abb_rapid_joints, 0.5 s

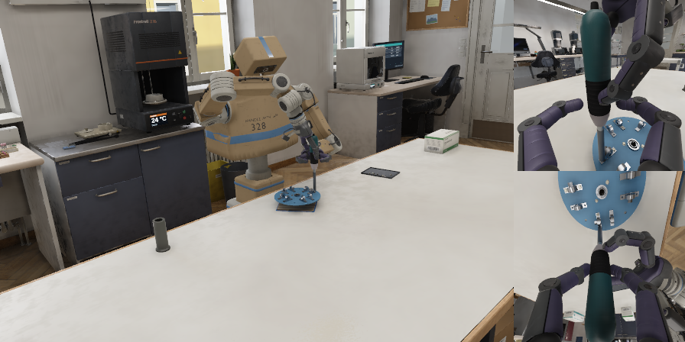R joints 123 21 -108 93 -57 25 11, 455 -81 191, 12 37 -92, -94 34 1, 24, tips 0 -19 145, 0 21 146. L joints 34 12 -69 108 22 -30 113, 462 -85 166, 73 -68 0, -68 -73 1, 44, tips 0 31 130, 0 -30 130. Torso joints 395. Base. Camera 1536 -1216 643, -75 59 -31, 63 77 -7
T_ROB_R: MoveAbsJ [122.7,20.5,-107.6,93.3,-56.6,24.9,11.5], vmax, fine, tool0;
T_ROB_R: g_MoveTo 24.0;
T_ROB_R: Set_thumb [0.0,-19.4,145.4];
T_ROB_R: Set_index [0.0,21.2,145.7];
T_ROB_L: MoveAbsJ [34.0,11.8,-69.4,108.1,22.1,-30.2,113.4], vmax, fine, tool0;
T_ROB_L: g_MoveTo 44.0;
T_ROB_L: Set_thumb [0.0,30.8,129.9];
T_ROB_L: Set_index [0.0,-29.8,130.4];
Set_torso [394.8];
Set_base [0.0,0.0,0.0];

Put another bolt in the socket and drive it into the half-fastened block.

T_ROB_R: MoveAbsJ [122.7,20.6,-107.5,93.2,-56.6,25.0,11.5], vmax, fine, tool0;
T_ROB_R: g_MoveTo 9.1;
T_ROB_R: Set_thumb [0.0,8.0,132.3];
T_ROB_R: Set_index [0.0,-19.0,123.4];
T_ROB_L: MoveAbsJ [34.0,11.7,-69.4,108.0,22.2,-30.1,113.3], vmax, fine, tool0;
T_ROB_L: g_MoveTo 27.4;
T_ROB_L: Set_thumb [0.0,22.6,129.9];
T_ROB_L: Set_index [0.0,-20.6,130.4];
Set_base [0.0,-0.1,0.0];
